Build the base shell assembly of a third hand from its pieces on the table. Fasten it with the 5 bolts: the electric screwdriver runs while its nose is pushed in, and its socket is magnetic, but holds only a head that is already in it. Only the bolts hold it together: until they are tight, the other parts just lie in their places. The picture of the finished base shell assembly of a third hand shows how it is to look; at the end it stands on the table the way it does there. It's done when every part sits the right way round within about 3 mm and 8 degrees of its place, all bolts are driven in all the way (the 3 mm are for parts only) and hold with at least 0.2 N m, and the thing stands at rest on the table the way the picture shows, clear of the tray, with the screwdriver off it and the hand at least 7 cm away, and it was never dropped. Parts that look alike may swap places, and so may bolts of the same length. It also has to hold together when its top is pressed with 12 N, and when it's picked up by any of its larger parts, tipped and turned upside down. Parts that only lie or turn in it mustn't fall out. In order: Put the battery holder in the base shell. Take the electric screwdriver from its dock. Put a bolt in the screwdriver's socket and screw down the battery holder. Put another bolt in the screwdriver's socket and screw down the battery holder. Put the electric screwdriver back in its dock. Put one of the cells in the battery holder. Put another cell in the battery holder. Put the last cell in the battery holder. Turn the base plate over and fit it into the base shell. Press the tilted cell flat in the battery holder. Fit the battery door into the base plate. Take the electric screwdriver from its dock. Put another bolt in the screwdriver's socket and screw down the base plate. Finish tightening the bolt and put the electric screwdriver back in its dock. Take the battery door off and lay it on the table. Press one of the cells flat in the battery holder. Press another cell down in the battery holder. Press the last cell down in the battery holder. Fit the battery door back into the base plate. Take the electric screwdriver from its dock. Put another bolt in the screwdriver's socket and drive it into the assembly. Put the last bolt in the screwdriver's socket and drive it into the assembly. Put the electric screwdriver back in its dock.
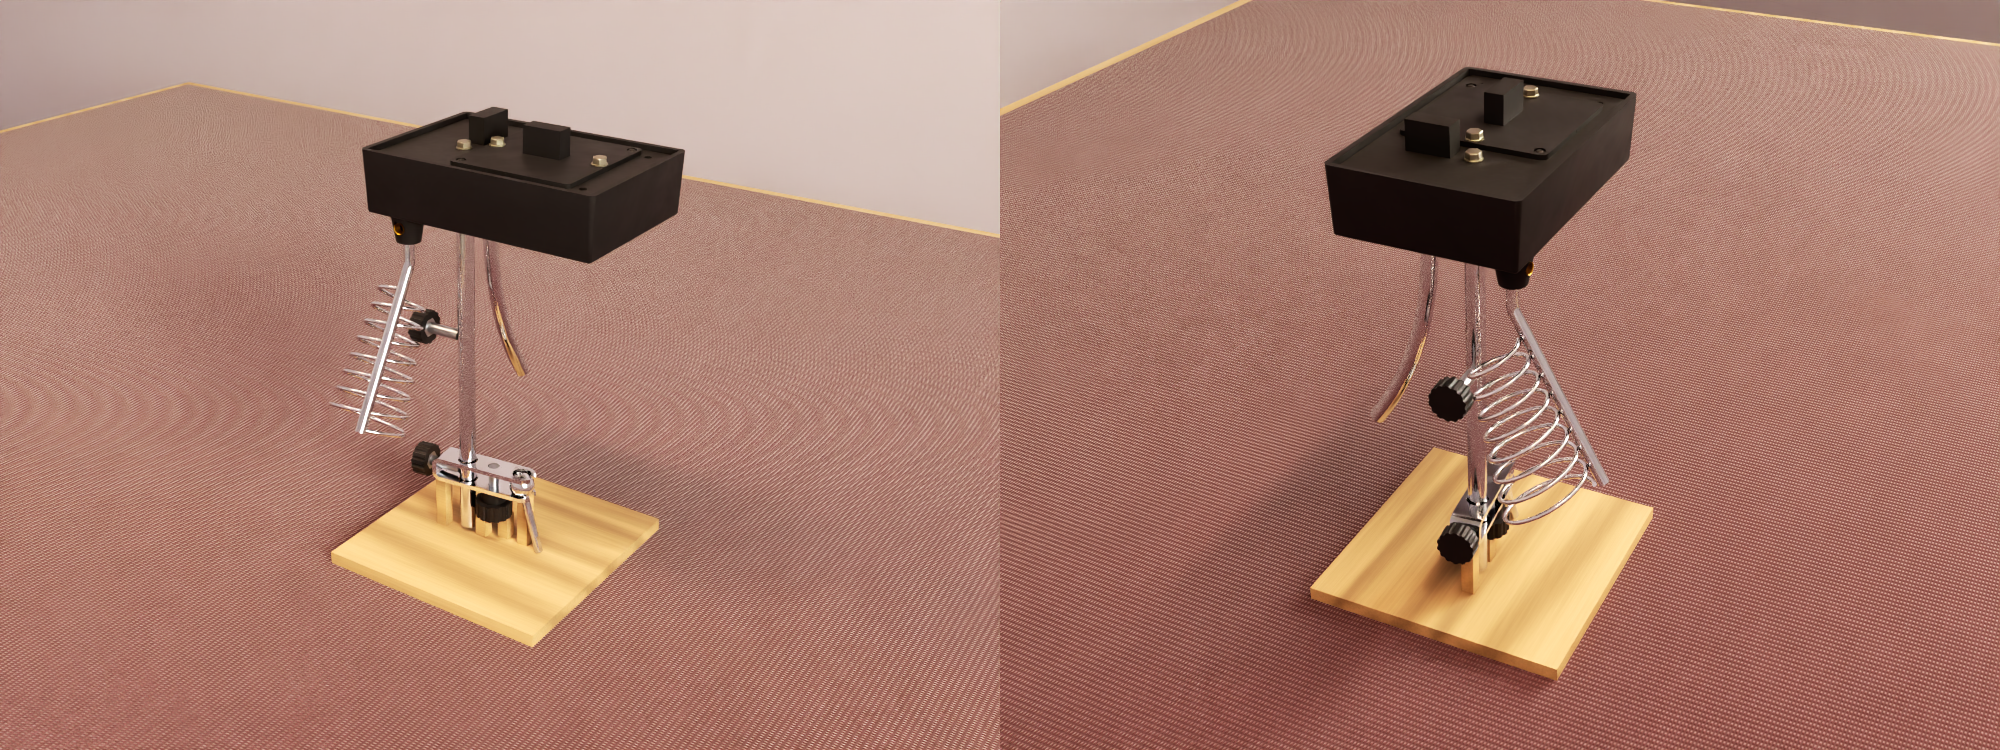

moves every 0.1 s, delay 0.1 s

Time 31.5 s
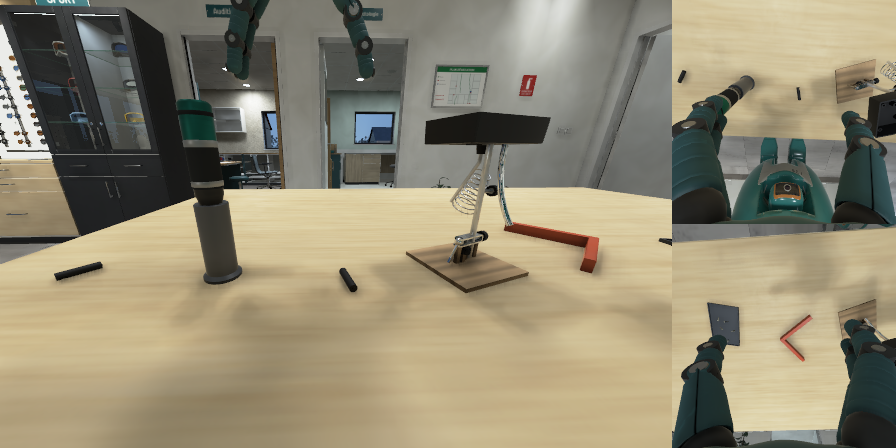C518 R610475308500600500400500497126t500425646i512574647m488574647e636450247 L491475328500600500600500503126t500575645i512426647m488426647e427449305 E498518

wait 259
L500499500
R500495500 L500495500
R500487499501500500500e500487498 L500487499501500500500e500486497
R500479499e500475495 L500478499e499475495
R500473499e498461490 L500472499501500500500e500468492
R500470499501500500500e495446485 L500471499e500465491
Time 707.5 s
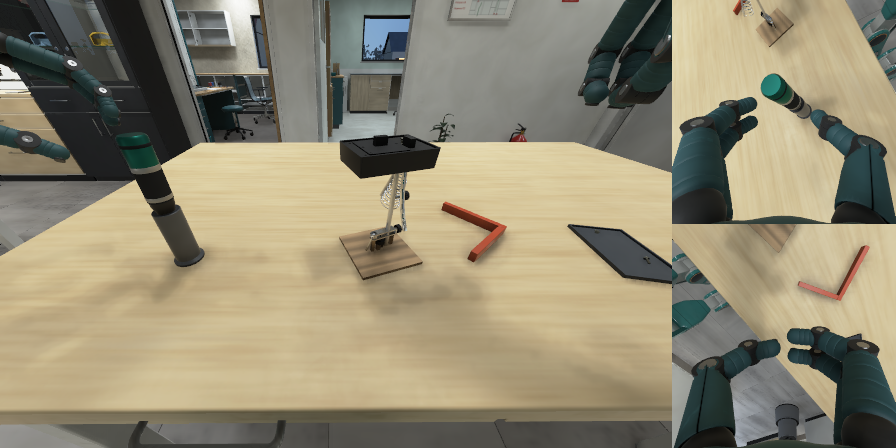C535 R564508309501600499550500586006t500488629i512511631m488511631e621465265 L422515325565575512472538412060t500539645i512463647m488462647e370483248 E500535

L517485503503520524500
L518485503502520525500
L517486503502519525500
L516487503502519524500e523473529
L513493502502516519500e517472520
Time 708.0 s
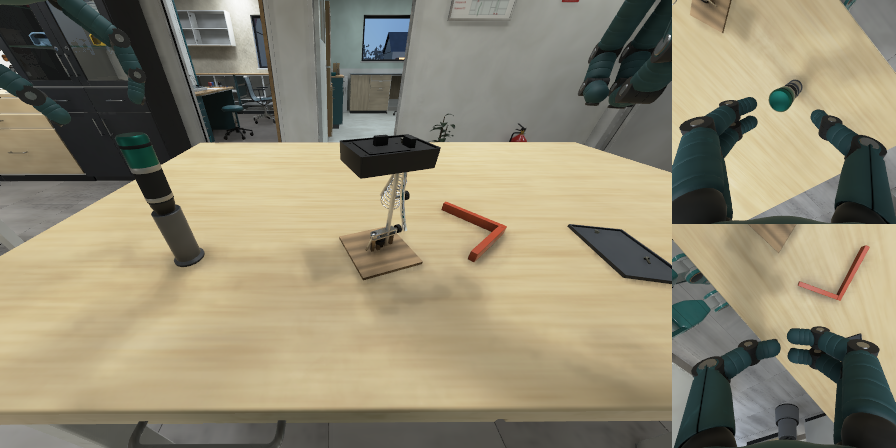C535 R564508309501600499550500586006t500488629i512511631m488511631e621465264 L430508326525597501429519433060t500539645i512463647m488462647e381473266 E500535

L509501501501510512500e511481511
L504504500500505506500
L501502500500502502500
hold
hold
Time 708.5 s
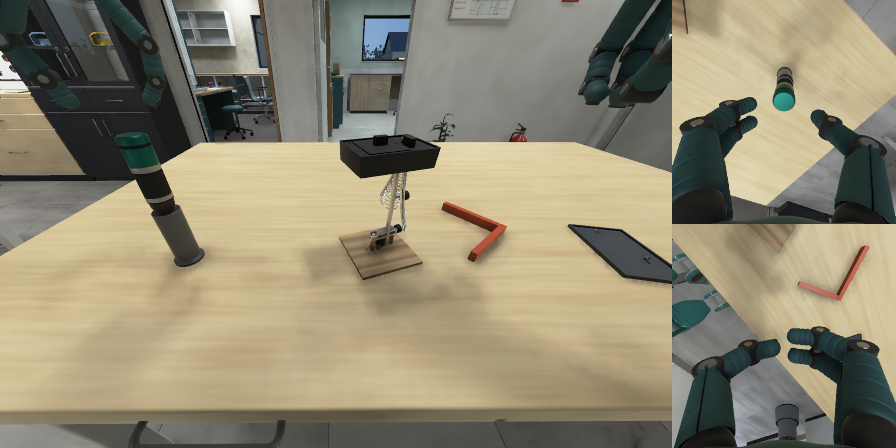C535 R564507309501600499550500586006t500488629i512511631m488511631e621465264 L435506327499600500414499450060t500539645i512463647m488462647e387465273 E500535

hold
hold
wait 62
L500505500t500499500i500501500
L500514500498500500500t500492499i500506499m500506499
L500523501t500482497i500514498m500513498
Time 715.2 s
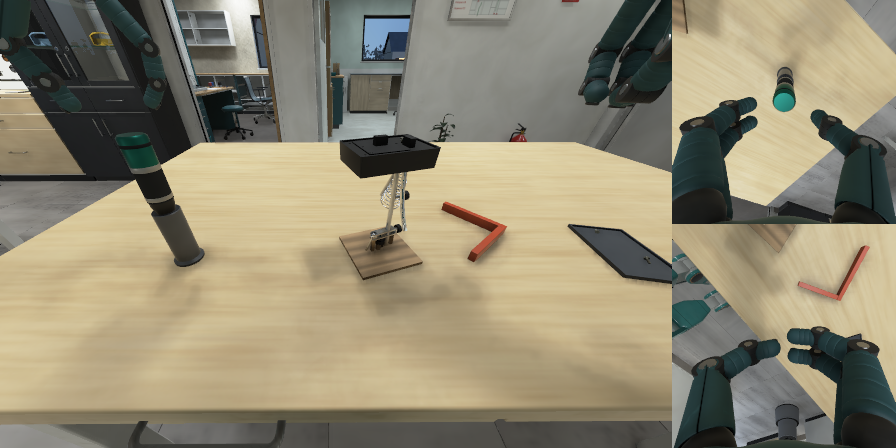C535 R564507309501600499550500586006t500488629i512511631m488511631e621465264 L435507327500600500414500450059t500539645i512463647m488462646e387465273 E500535

L500529501499500501500t500472492i500522495m500522495
L500532500t500502501i500499501m500500501
L500532499500500500500
L499538499t500518505i500489503m500489503
L498534501t500508502m500495501
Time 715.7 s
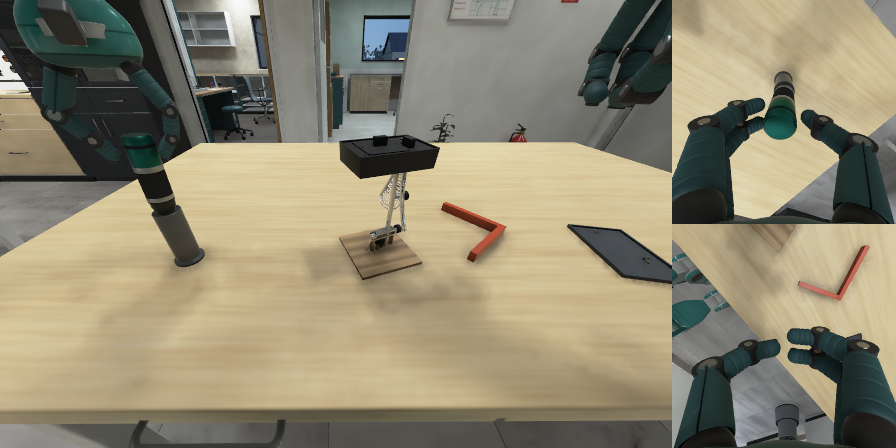C535 R564508309501600499550500586006t500488629i512511631m488511631e621465265 L435522327499600498414498450039t500527644i512471646m488471646e387472273 E500535

L498528500t500502500i500498500e498509497
L499526499
L499519499
L500509499
Li500501500
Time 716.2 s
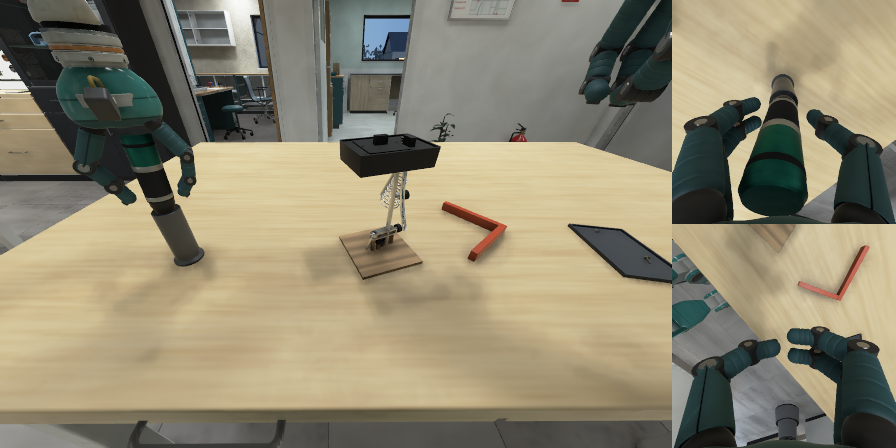C535 R564507309501600499550500586006t500488629i512511631m488511631e621464265 L434537327499600498414498450051t500534645i512466647m488467647e386478271 E500535

L500500500
hold
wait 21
L500501500499500500500
L501504499498500502500
L501505498497500503500
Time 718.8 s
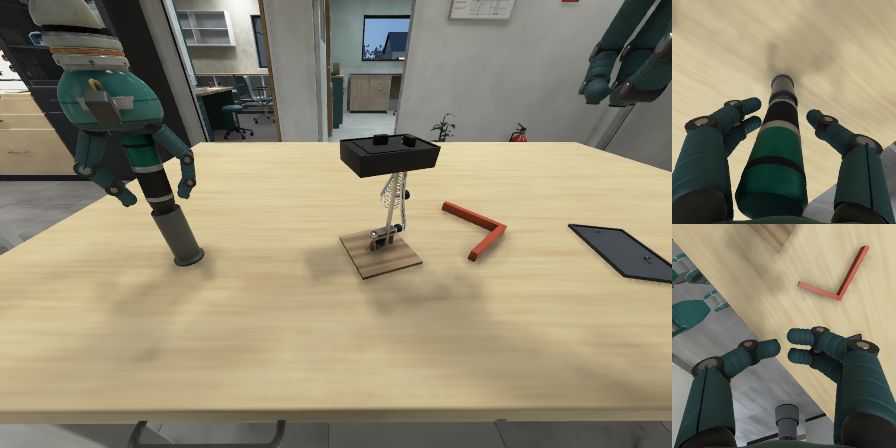C535 R564507309501600499550500586006t500488629i512511631m488511631e621464265 L434537327499600498414498450051t500534645i512467647m488467647e387479271 E500535

L500505498
L500504499
L500504499
L500504500
hold
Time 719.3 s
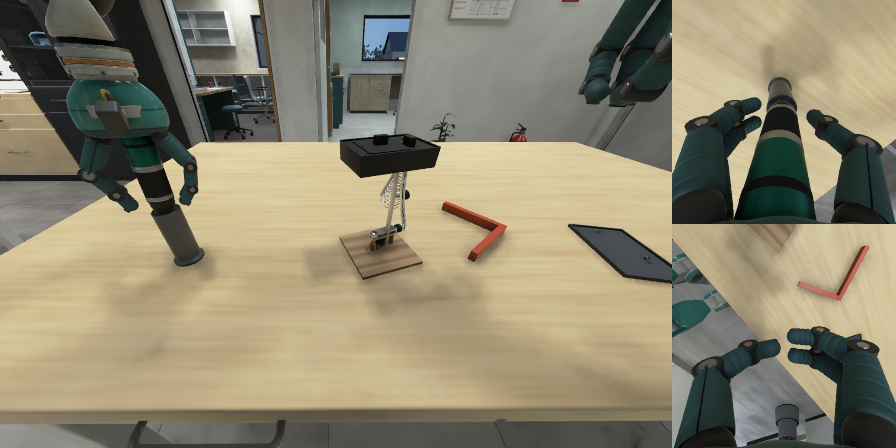C535 R564507309501600499550500586006t500488629i512511631m488511631e621464265 L434539326496600495414494450051t500534645i512467647m488467647e388479272 E500535

hold
Lt500495500i500505500m500505500
hold
Lt500495500i500505500m500505500
Lt500495500i500506500m500505500
Lt500498500i500501500m500502500
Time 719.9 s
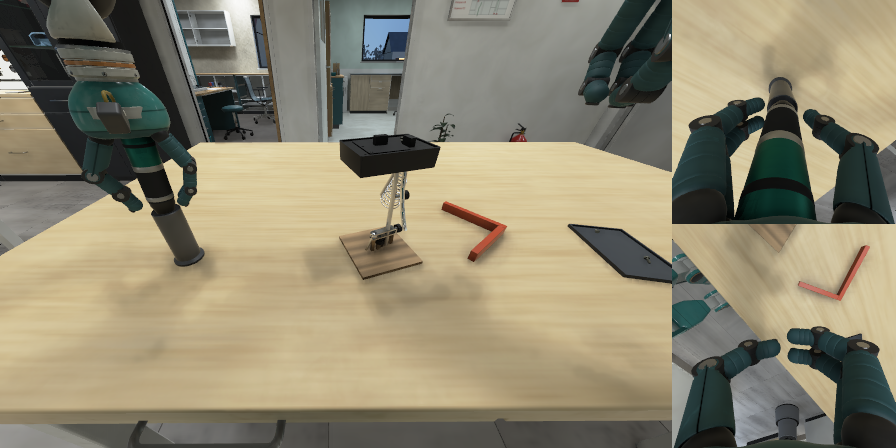C535 R564507309501600499550500586006t500488629i512511631m488511631e621465265 L434540326496600495414495450042t500530645i512471647m488471647e388480272 E500535

Lt500492498i500507498m500507498
Lt500484495i500513496m500513496
Lt500481494i500515496m500515496
Lt500486495i500511497m500511497
Lt500478490i500517494m500517494
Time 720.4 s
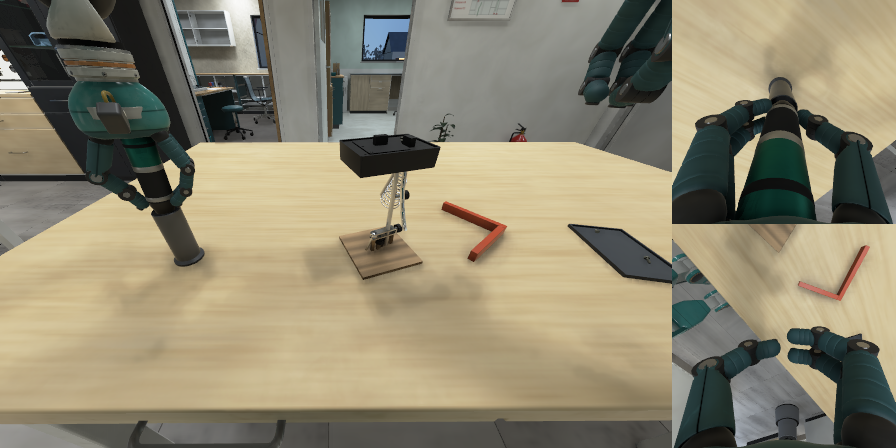C535 R564507309501600499550500586006t500488629i512511631m488511631e621464265 L434540326496600495414495450026t500522644i512479645m488478645e388480272 E500535

Lt500477490i500518494m500518494
Lt500475489i500519493m500520493
hold
Li500519493
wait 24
L500500500
L500490500
L501478501m500520493
L501467502
L501463502
L502462502
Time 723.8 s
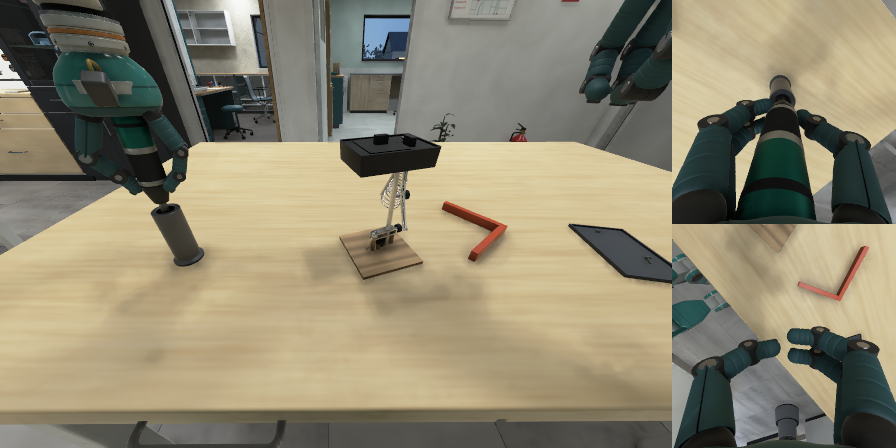C535 R564507309501600499550500586006t500488629i512511631m488511631e621464264 L434532327496600495414494450024t500520644i512480646m488479646e388476273 E500535

L502461502
L501458501e501477503
L500455501501500499500e500468500
L500453501502500499500e500467499
L500451501502500498500e501466498
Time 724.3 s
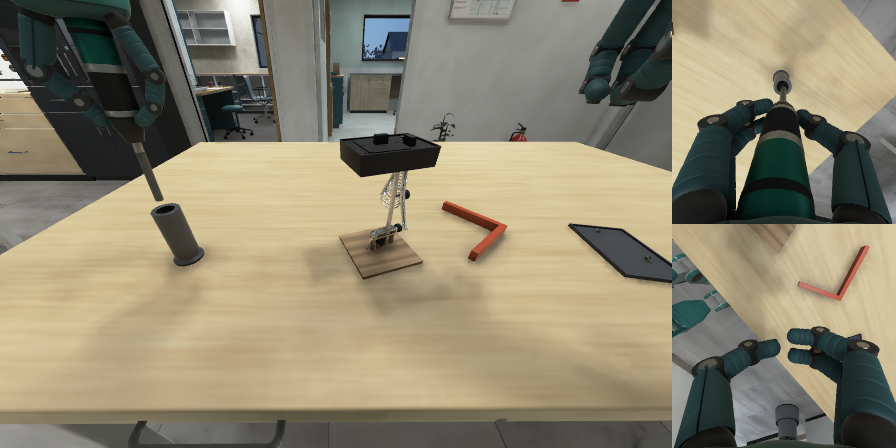C535 R564507309501600499550500586006t500488629i512511631m488511631e621464264 L435512327497600495414495450024t500520644i512480646m488479646e389464274 E500535

L500454500501500498500e502465497
L501453501502500499500e503467496
L501462500502500499500
L501474500e503484498
L500486501
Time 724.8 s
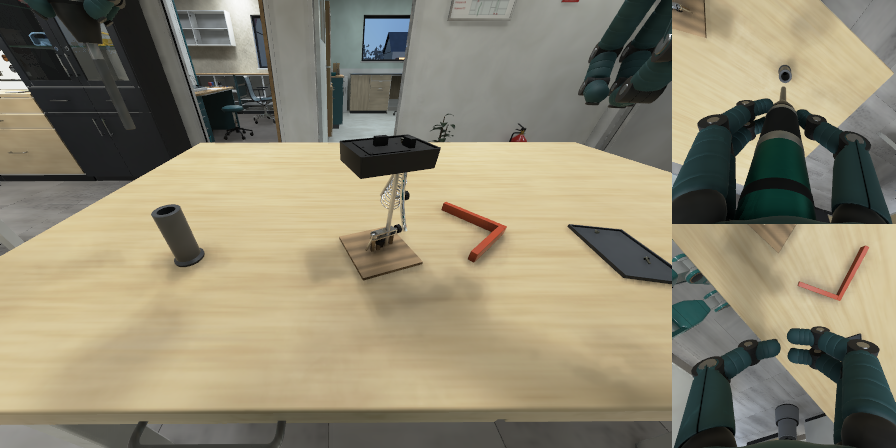C535 R564508309501600499550500586006t500488629i512511631m488511631e621465264 L435485328500600500414500450024t500520644i512480646m488479646e390448273 E500535

hold
L500500500
hold
hold
hold
hold
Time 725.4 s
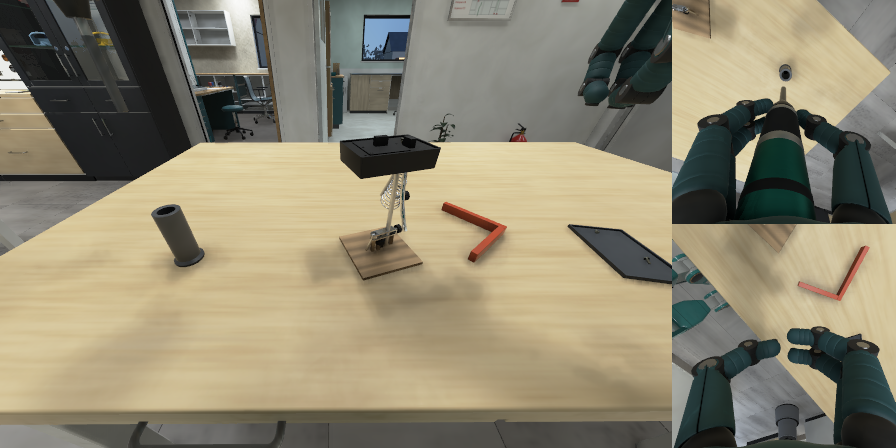C535 R564508309501600499550500586006t500488629i512511631m488511631e621465264 L435482328500600500414500450024t500520644i512480646m488479646e390445272 E500535

hold
hold
hold
hold
hold
hold
hold
Lm500521492
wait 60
Lt500476490
hold
hold
Lt500476489
hold
hold
hold
hold
hold
hold
hold
hold
hold
B500499500
B502496500
B504490500
B506483500
B509476500
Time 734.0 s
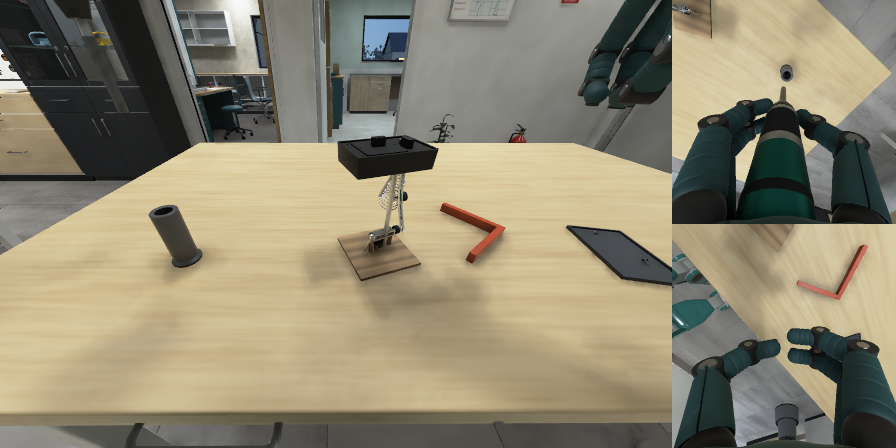C535 R564507309502600499550500586006t500488629i512511631m488511631e621465265 L435482328500600500414500450024t500520644i512480646m488479646e391445273 E500535

B511472500
B512469500
B512467500
B512466501
B512466501
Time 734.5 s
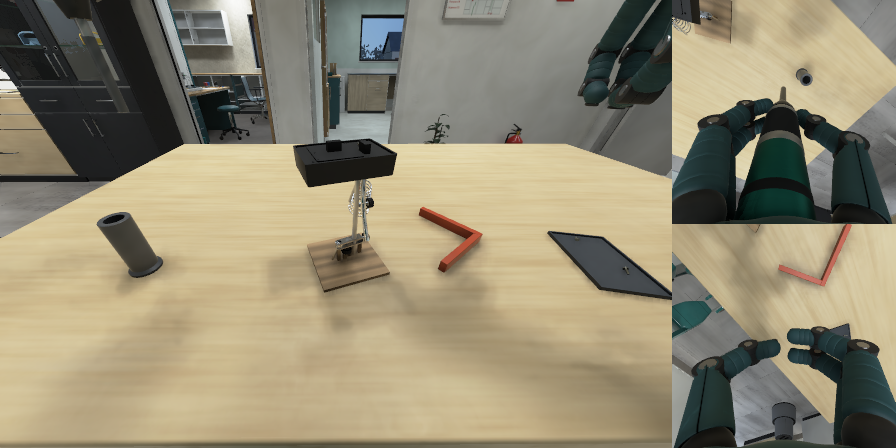C535 R564508309501600499550500586006t500488629i512511631m488511631e621465264 L435482328500600500414500450024t500520644i512480646m488479646e390445272 E500535

B512468500
B511472500
B509477500
B507482500
B505487500
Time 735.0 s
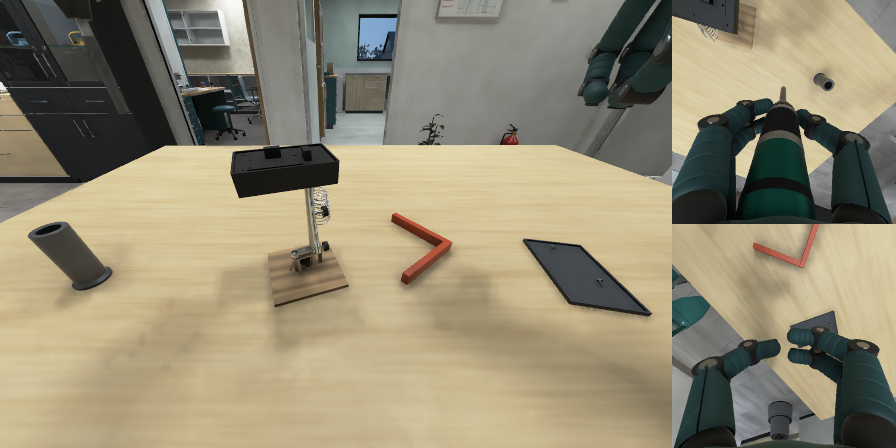C535 R564508309501600499550500586006t500488629i512511631m488511631e620465264 L435482328500600500414499450024t500520644i512480646m488479646e390445272 E500535

hold
hold
hold
hold
hold
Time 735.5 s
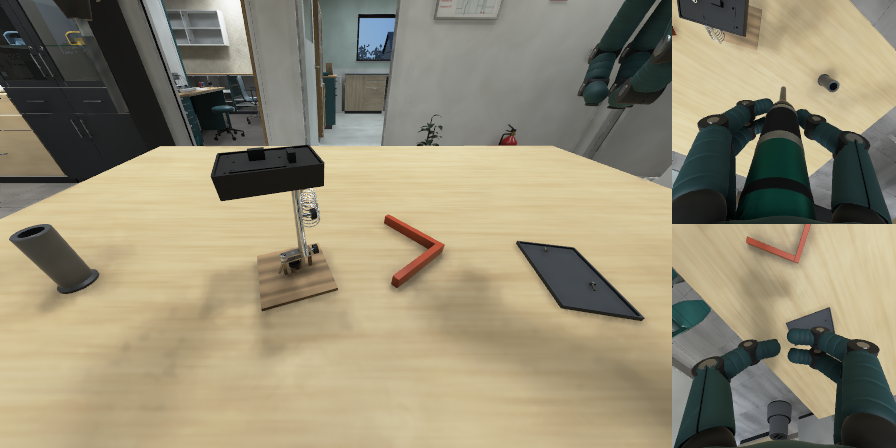C535 R564508309501600499550500586006t500488629i512511631m488511631e621465264 L435482328500600500414500450024t500520644i512480646m488479646e391445273 E500535

hold
hold
hold
hold
hold
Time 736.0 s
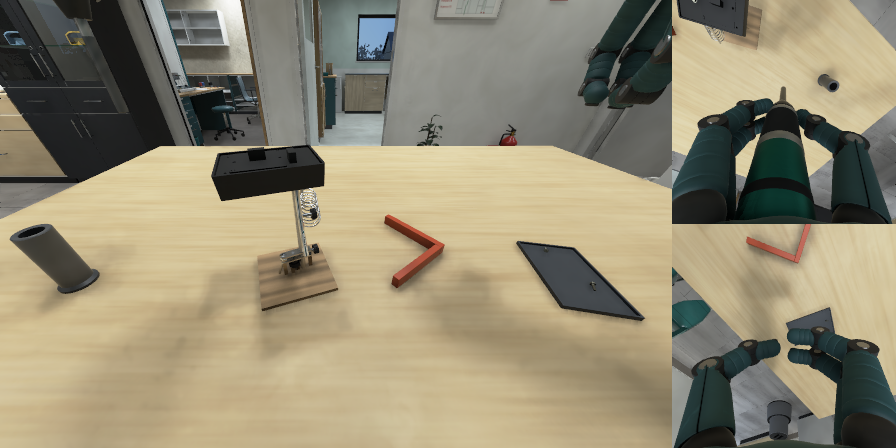C535 R564508309501600499550500586006t500488629i512511631m488511631e621465264 L435482328500600500414500450024t500520644i512480646m488479646e390445273 E500535

hold
hold
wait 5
R494505499502500503500 L508499498
R486514497504499508500 L520499496e508492504
R477523495506499512500 L534498494
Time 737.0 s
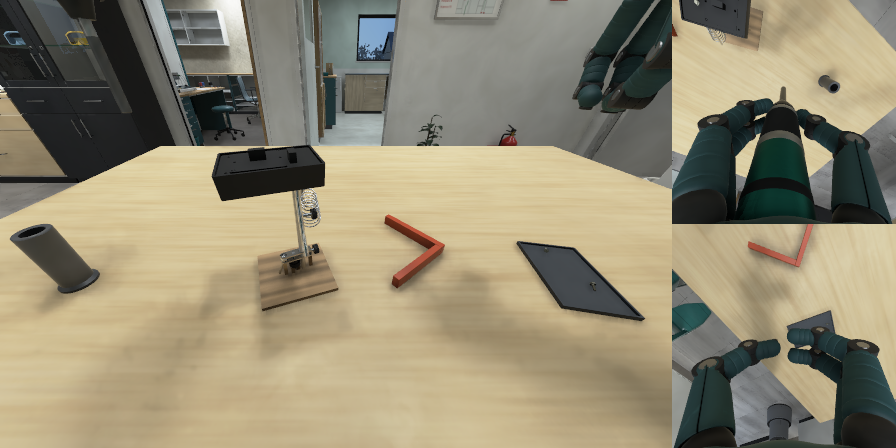C535 R563508309500600500550500586006t500488629i512511631m488511631e621465264 L437482328500600500414500450024t500520644i512480646m488479646e391445273 E500535

R471528494508498516500 L544498493e520492513
R467531495509498519500 L549499492
R466532496510498519500 L549498492
R465532496510498519500 L549498491500500499500
R464534495510498520500 L548500491i500519493
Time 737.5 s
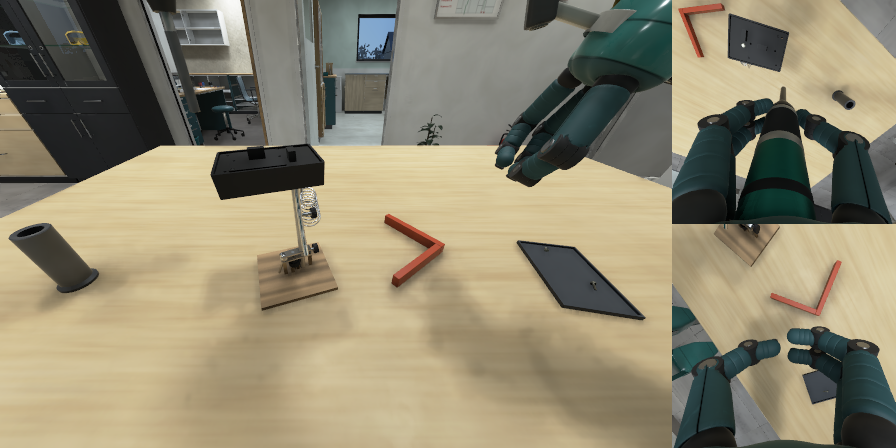C535 R544525307468593516547501588006t500488629i512511631m488511631e625477258 L462481323500600500414500450024t500520644i512480646m488479646e402441280 E500535

R464534494510498520500 L548500492m500521491e532496513
R465534494510498520500 L548499492
R465534494510499519500 L536505494
R465536494510499519500 L520514497500501499500
R464535495511498519500 L508512500
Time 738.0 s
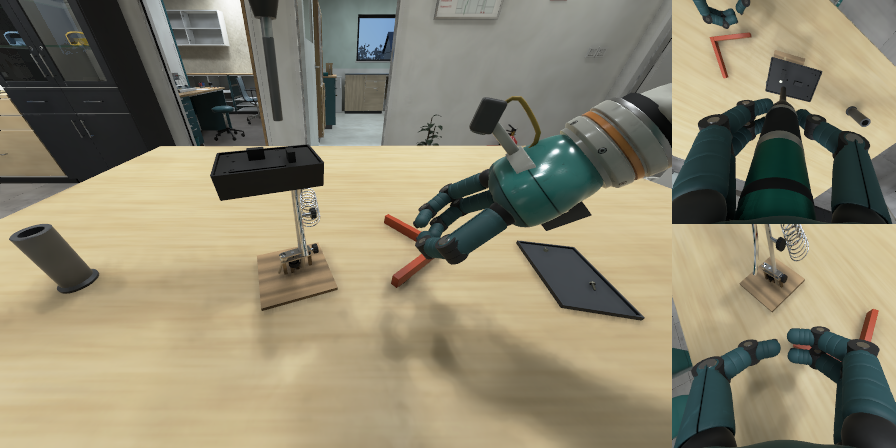C535 R524543304436571529543502590006t500488629i512511631m488511631e624498248 L485484319500600500414500450023t500520644i512480646m488479646e419441287 E500535

R464534495511498519500
R466530499508499516500
R467525504505500511500 L500499499
R467519509503500505500
R468515512
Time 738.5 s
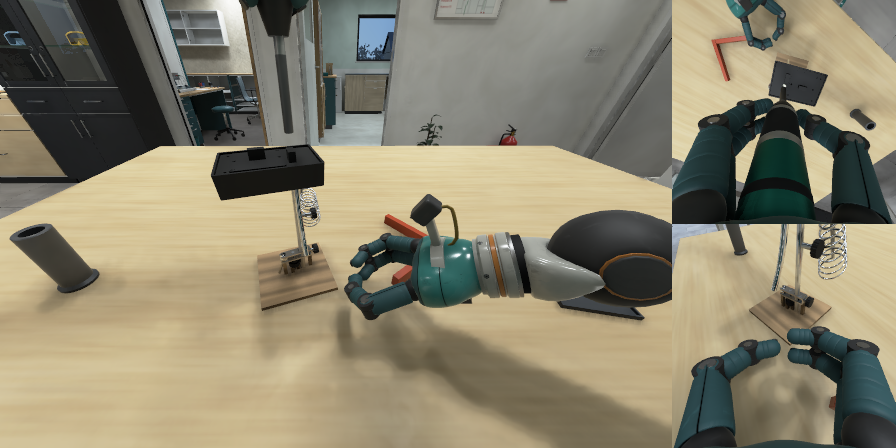C535 R504559304419547536541500591006t500488629i512511631m488511631e614520241 L487486319501600500413501450023t500520644i512480646m488479646e420442288 E500535

R473513511501500500500
R481513508
R489509505500500500500e489502507 L500499500
R496504502
hold
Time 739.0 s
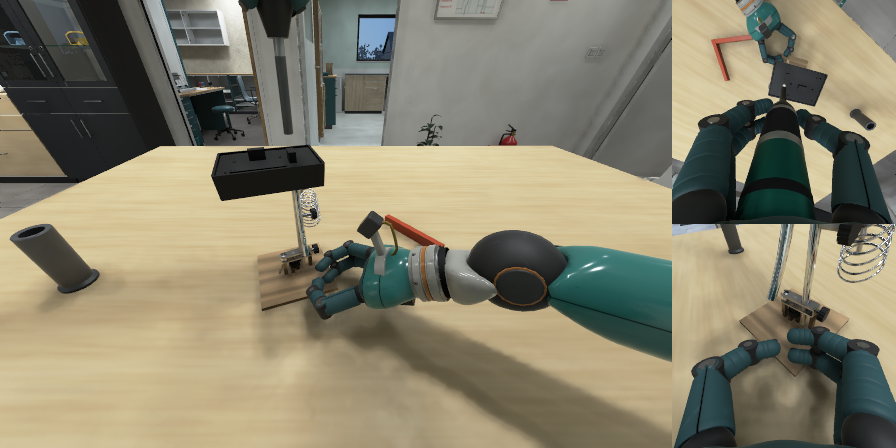C535 R493565309419546536540499591006t500488629i512511631m488511631e602527246 L487486319501600500413501450023t500520644i512480646m488479646e420443288 E500535

hold
hold
hold
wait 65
R500503500
R500506500
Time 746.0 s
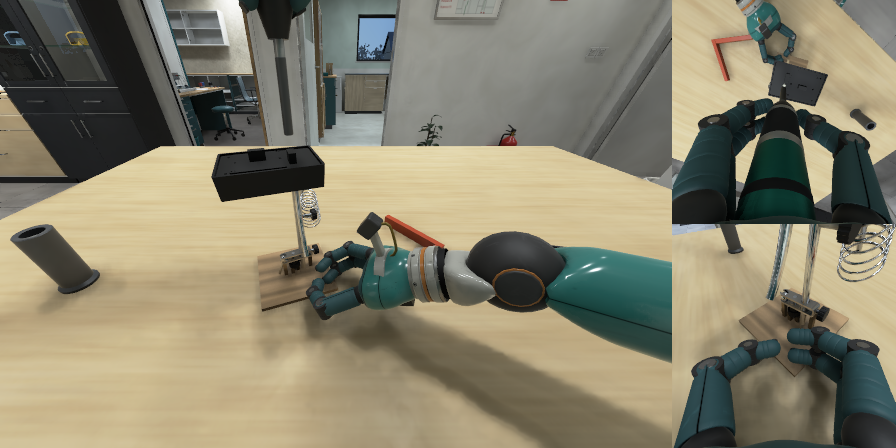C535 R493565309419546536541500591006t500488629i512511631m488511631e602527246 L487487319501600500413501450023t500520644i512480646m488479646e420443287 E500535

R500507500
R500507499 Lt500476489i500519493m500522491
R501509499
R501510499
R501510498
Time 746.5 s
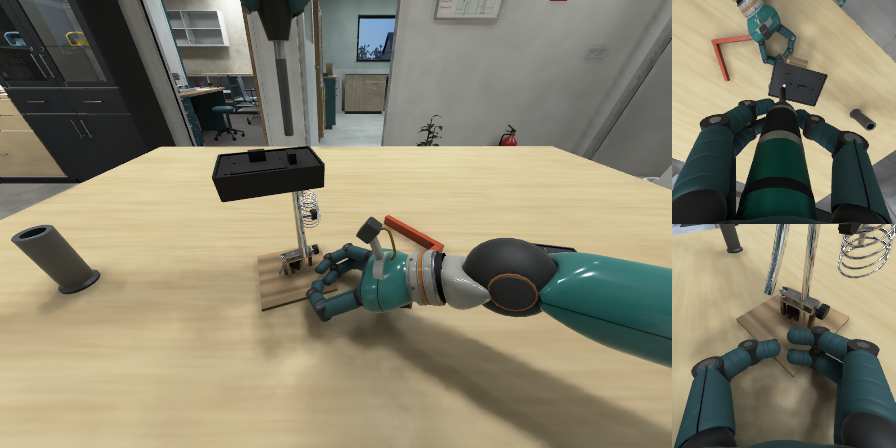C535 R493567310418545537541499591006t500488629i512511631m488510629e601527246 L487487319501600500413501450020t500518644i512482646m488480645e420443288 E500535

Rm500502503
Rm500502504
Rm500503504
R501511498m500503505e497507494
hold
R501512497m500504506
hold
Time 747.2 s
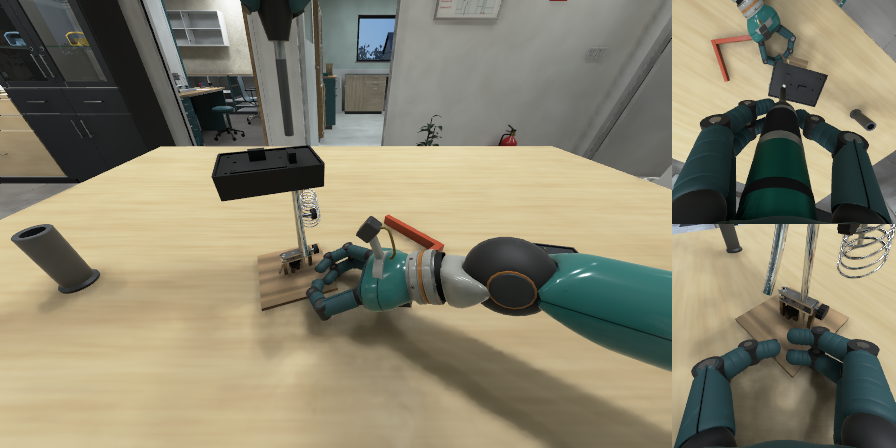C535 R493566310419545537541498591006t500488629i512511631m488509628e601528245 L487487319501600499413501450020t500518644i512482646m488480645e420443288 E500535

Rm500505506
hold
Rm500506507
hold
Rm500507507
hold
R500512498m500508507
hold
hold
Rm500509508
hold
Rm500510508
hold
R500512498m500510508
Rm500511508
hold
Rm500511508
Rm500512508
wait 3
Rm500512509
hold
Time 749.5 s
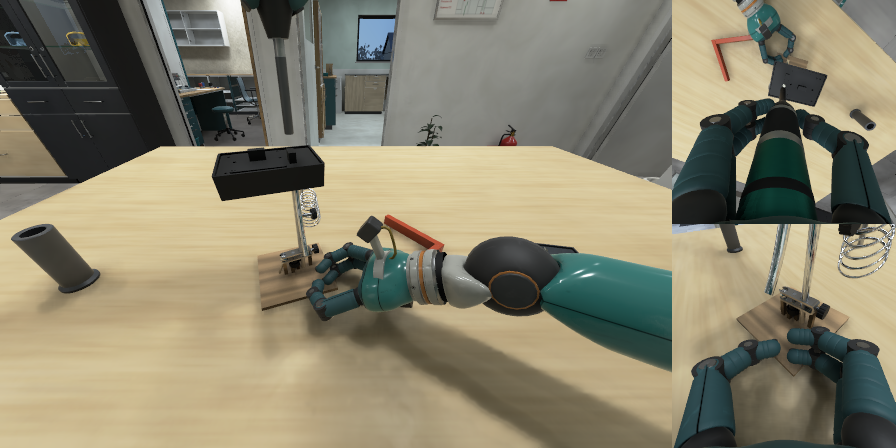C535 R493566310419545537541499591006t500488629i512511631m488510630e601528245 L487486319501600500413501450020t500518644i512482646m488480645e420443288 E500535

Rm500513509
hold
hold
Rm500513509
hold
Rm500514509
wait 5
Rm500515509
hold
L500503500
L499508498
L499509499t500477489
Rm500515509 L499506501
hold
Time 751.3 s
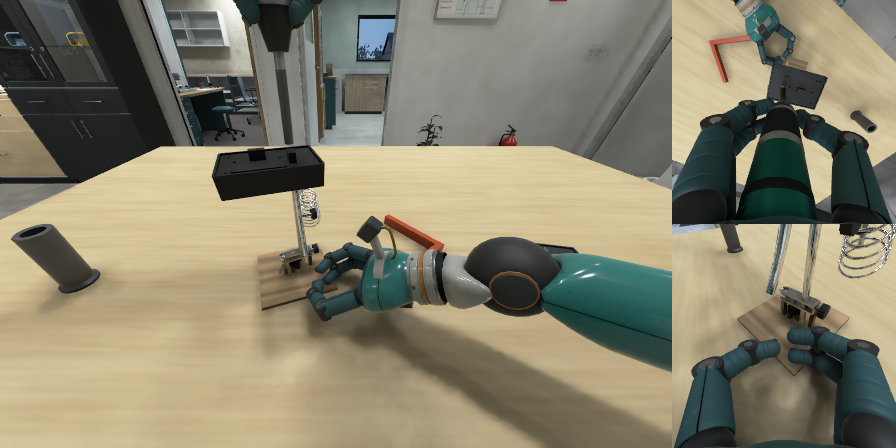C535 R493566309419545537541499591006t500488629i512511631m488511630e601528245 L486489318501600500413501450020t500518644i512482646m488480645e419444288 E500535

hold
L500500501
hold
hold
hold
hold
Rm500516510
hold
Lm500522492
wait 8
Lm500522491
hold
hold
hold
L499501502
hold
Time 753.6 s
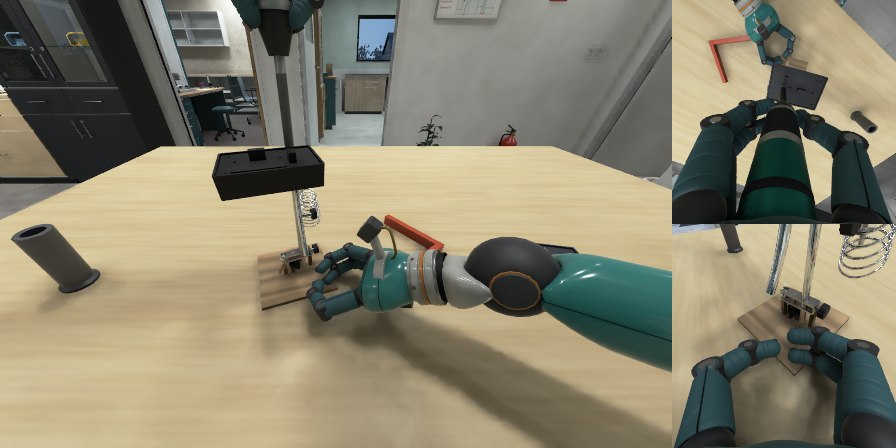C535 R493566309419545537541499591006t500488629i512511631m488511631e601528245 L486490318501600500413501450020t500518644i512482646m488480646e419444288 E500535

Rm500516509 L500501502
L500501502
hold
L499501501
L499501501
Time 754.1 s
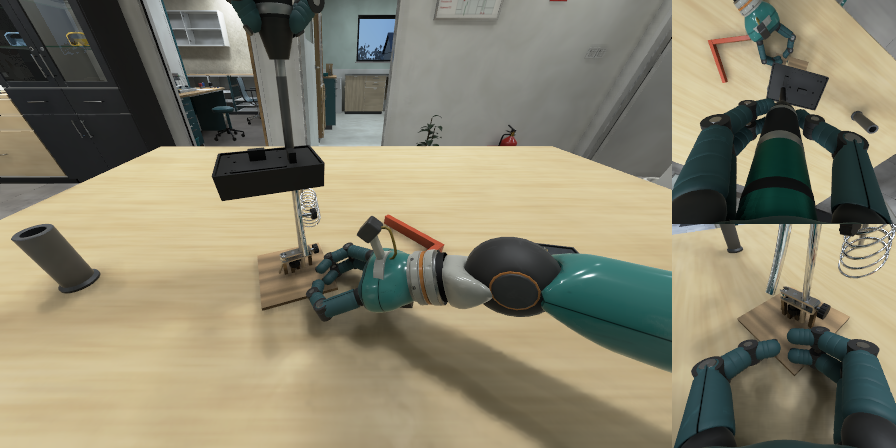C535 R493566309419545537541499591006t500488629i512511631m488511630e601528245 L486490319501600500413501450020t500518644i512482646m488480646e419445288 E500535

L500501502
L500501502
hold
L499501501
hold
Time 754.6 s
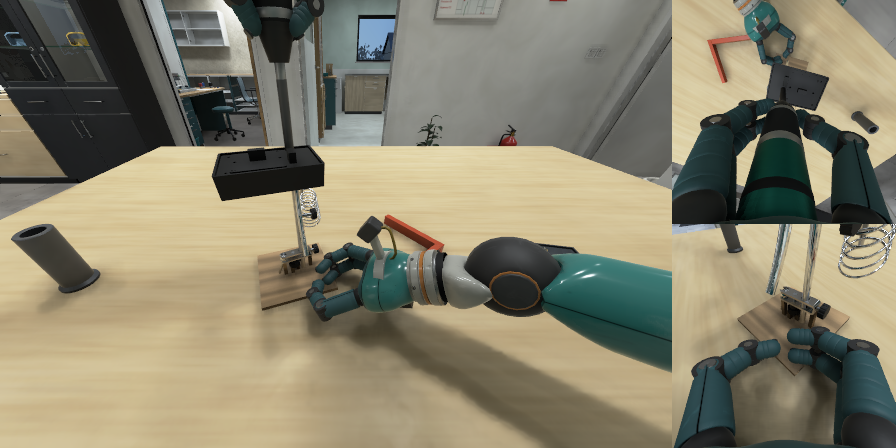C535 R493566309419545537541499591007t500488629i512511631m488511630e601528245 L486491319501600500413501450020t500518644i512482646m488480646e419445288 E500535

L500501502
Rm500517509 L500501502
hold
Rm500515508 Lt500476489i500521491m500523491
Rm500501501 Lt500479491m500527489
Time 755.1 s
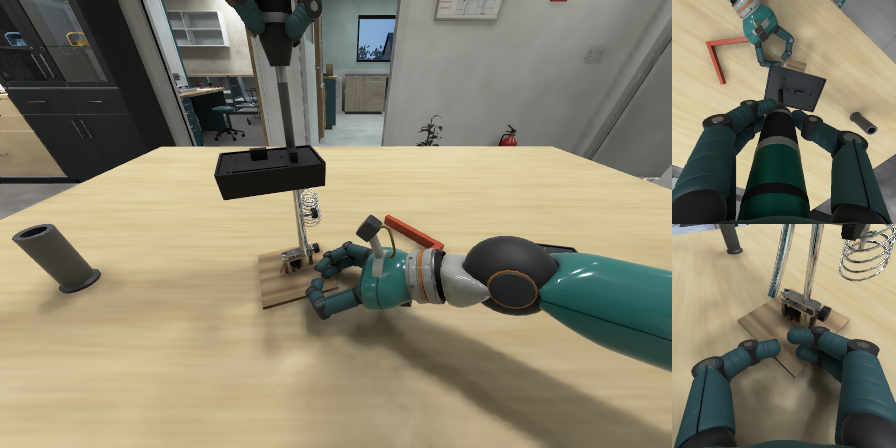C535 R493566310418544537541498591012t500488629i512511631m488523637e601528245 L486491318501600498413500451014t500513641i512489644m488475649e419445288 E500535

Rm500491497 Lt500487495i500509497m500526489
Rm500489496 L500501502t500492497i500509497m500511496e503527506
Rm500488495 Lt500492497i500509497
Rm500487494 Lt500492498i500508498m500507499
Rm500488495 Lt500494498i500507498m500506499
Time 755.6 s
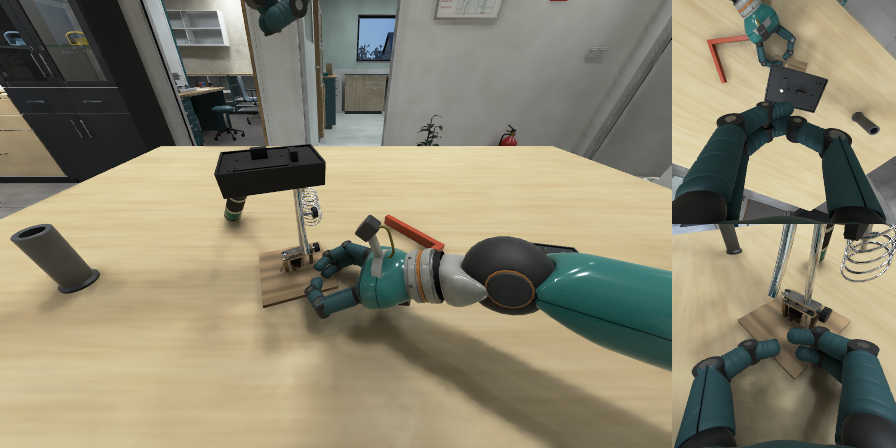C535 R493566310418544537540497591011t500488629i512511631m488519634e600528245 L486492319501600499413501450000t500496635i512502639m488502639e420452290 E500535

Rm500488495 L500501500t500493497i500507498m500506498
Rm500490497 Lt500493497i500507498m500507498
R502512496 Lt500494498i500506498m500506498
Lt500493498i500508498m500508498
R502513495m500495500 Lt500513510i500490507m500491507
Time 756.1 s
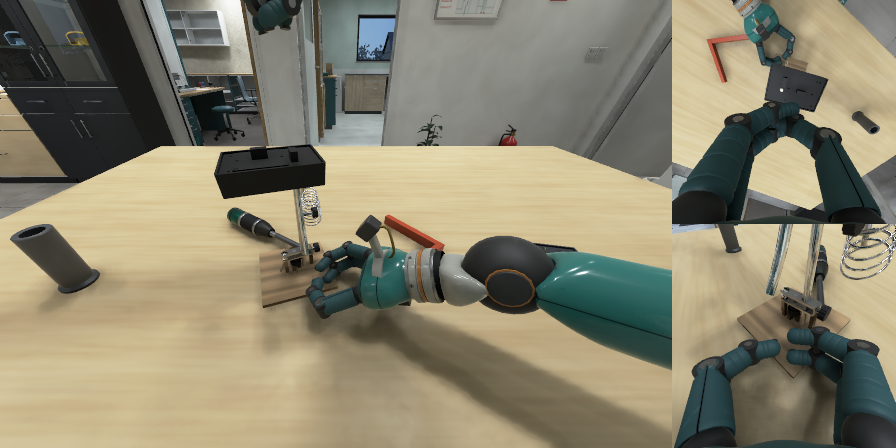C535 R493566310419544537540498591006t500488629i512511631m488509629e601528246 L486491319501600500413501450000t500490635i512508639m488507639e420452290 E500535

Lt500516511i500488508m500488508
Rm500497501 Lt500515509i500488506m500489506
R501513494
Rm500498502 Lt500511505
Rm500499502
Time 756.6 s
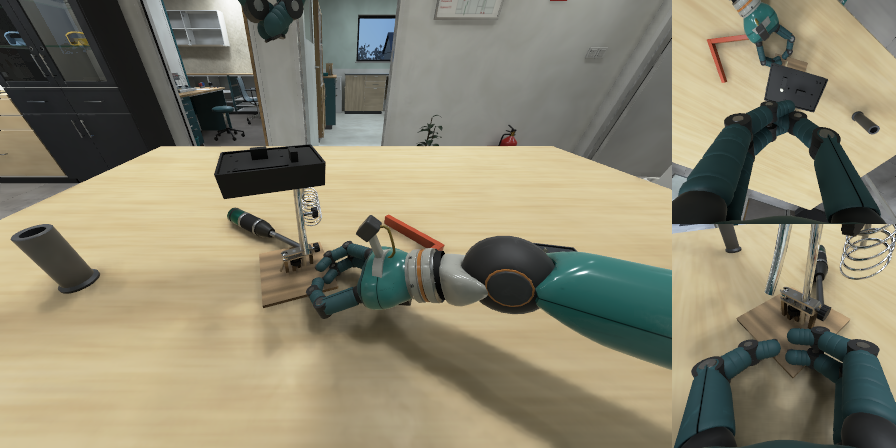C535 R493566311419544537540498591005t500488629i512511631m488509629e601528246 L486492319501600500413501450000t500495641i512503644m488503644e420452290 E500535

hold
Rm500499503
Rm500500503
hold
Rm500501503
hold
hold
Rm500502504
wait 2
Rm500502504
Rm500503504
hold
Rm500503505
Rm500503505
hold
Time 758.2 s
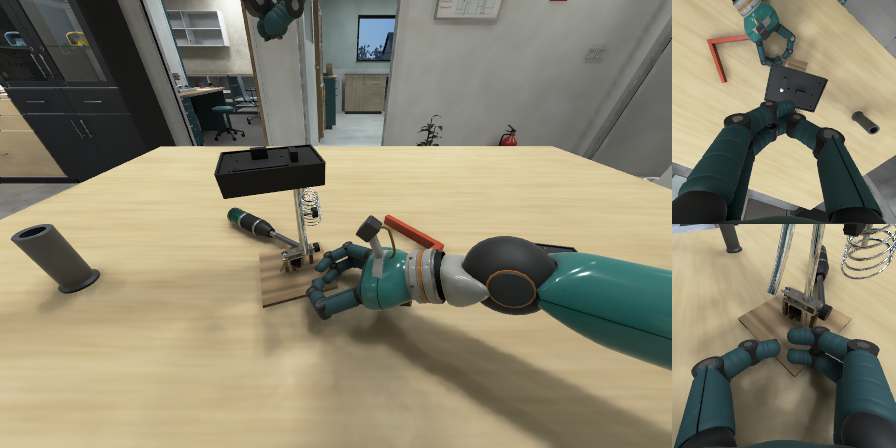C535 R493566310419544537540498591006t500488629i512511631m488510630e601528245 L486491319501600500413501450000t500495641i512503643m488504643e420452290 E500535

Rm500504505
hold
hold
hold
Rm500505506
hold
hold
hold
hold
R501513497m500505506
Rm500506506
hold
hold
hold
hold
hold
Rm500507506
hold
hold
hold
hold
hold
Rm500507506
hold
hold
hold
hold
Rm500508506
hold
hold
hold
hold
hold
hold
hold
hold
hold
hold
hold
hold
hold
Rm500508507
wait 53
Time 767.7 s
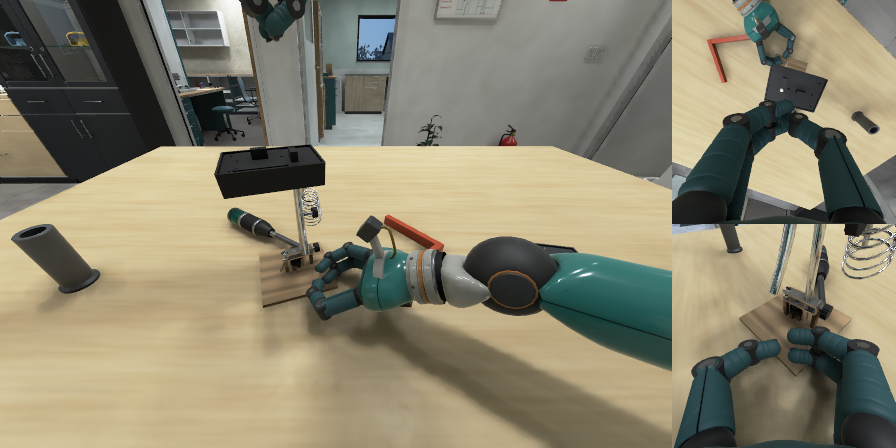C535 R493566310418545537541498591007t500488629i512511631m488511630e601528245 L486491319501600500413501450000t500499643i512501644m488501644e420452290 E500535

hold
Lt500505502i500496502m500496502
Lt500499500i500501500m500501500
Lt500497499i500503499m500503499
Lt500498499i500501499m500501499
Lt500506503i500495502m500495502
Lt500507503m500494502
Lt500501501i500499501m500499501
hold
hold
Lt500507503i500495502m500495502
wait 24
R501511498
R500503497
R500501501500500500500
hold
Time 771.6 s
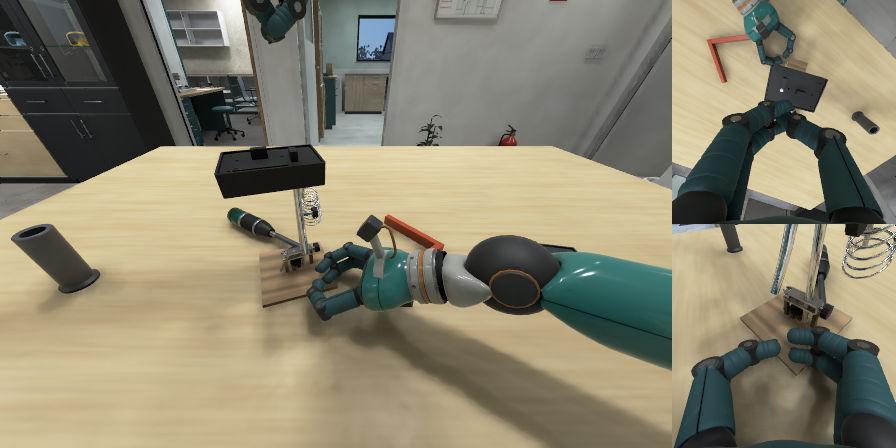C535 R493566309419546537540499591007t500488629i512511631m488512632e601528245 L486491319501600500413501450000t500499643i512500645m488501645e420452290 E500535

Rm500505503
Rm500504502
Rm500502501
Rm500502500
Rm500501499
Rm500500499
Rm500499498
hold
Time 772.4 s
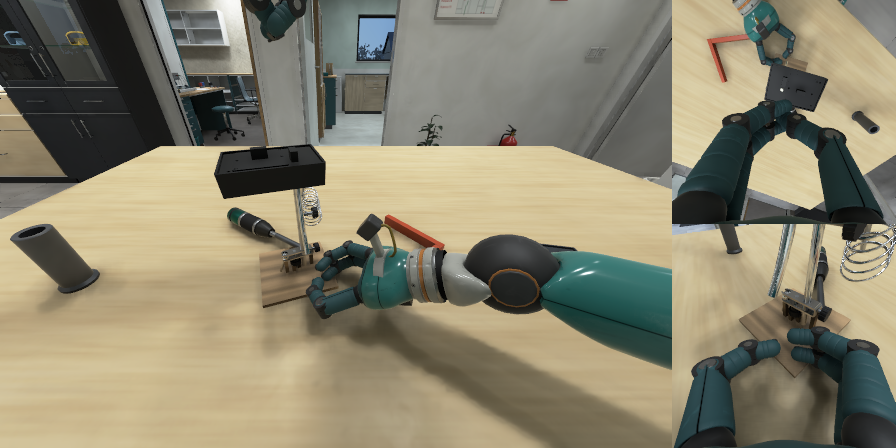C535 R493566310418544537541498591008t500488629i512511631m488514633e601528245 L486491319501600500413501450000t500499643i512500645m488501645e420452289 E500535

Rm500498498
Rm500498498
Rm500497498
hold
Rm500497499
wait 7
Rm500499500
hold
hold
hold
hold
hold
hold
Rm500499501
hold
Lt500501500i500499500m500499500
Lt500497499i500503499m500503499
R499501500 Lt500495497i500504498m500504498
Rm500501500 Lt500495497i500504498m500504498
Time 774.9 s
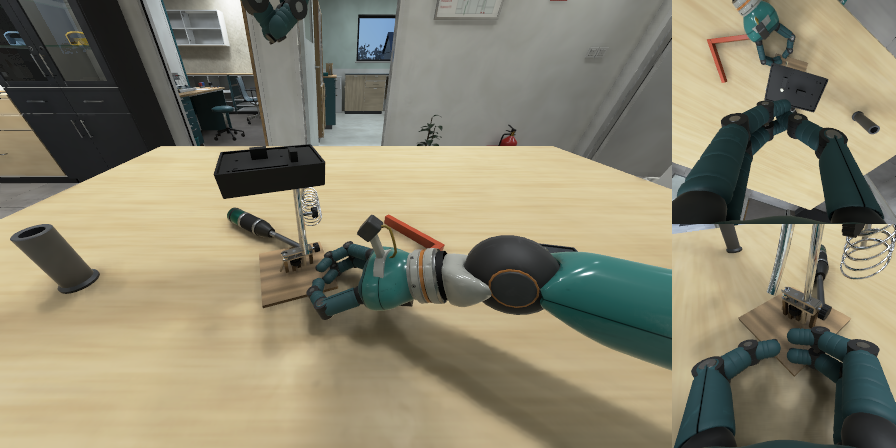C535 R493566310419545537541498591006t500488629i512511631m488510631e601528245 L486491319501600500413501450000t500500643i512500645m488500645e420452289 E500535

Lt500501500i500499500m500499500
Lt500497499i500503499m500503499
Lt500494497i500505498m500505498
R500500500m500501501 Lt500492496i500506497m500506497
R505496496 Lt500501500i500499500m500499500
R513490491 Lt500503501i500498501m500498501
R525485487 Lt500501500i500500501m500499500
R536484485500500499500 Lt500493496i500506497m500506497
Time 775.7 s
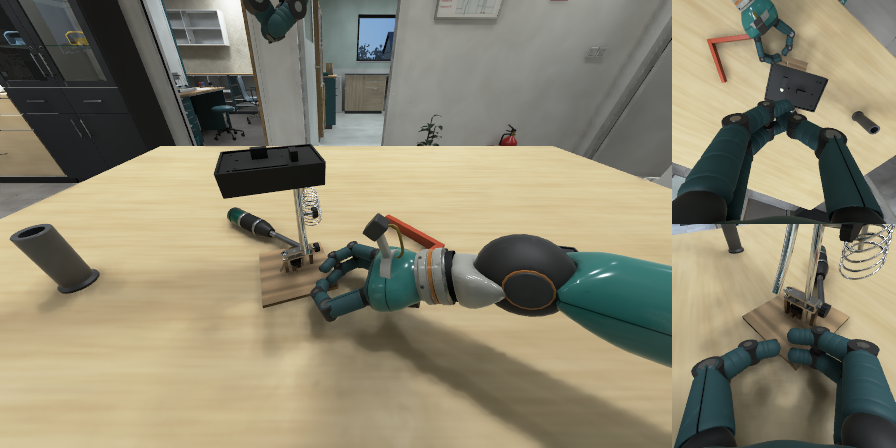C535 R495565308419545537540498591007t500488629i512511631m488511631e604527243 L486491319501600500413501450000t500499643i512500645m488500645e420452289 E500535

R540480489497501495500 Lt500494497i500505498m500505498
R539473495494501490500 Lt500496498i500503498m500503499
R536468500492501486500
R535465502491501483500e522457518 Lt500498499i500501499m500501499
R534465504491502482500 Li500502499m500502499
